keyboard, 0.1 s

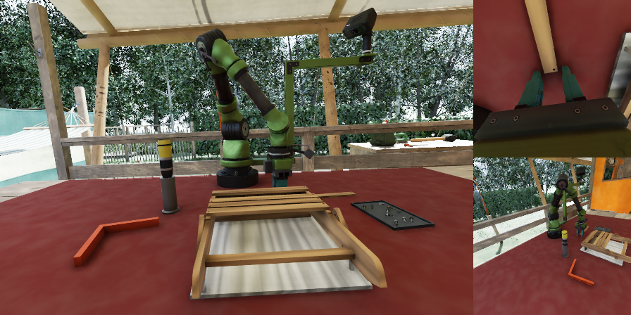R 121 231 644, -1 100 0, 8 0 -100, 36. Camera 243, -1 16 99, 100 5 0

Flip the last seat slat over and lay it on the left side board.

> d3
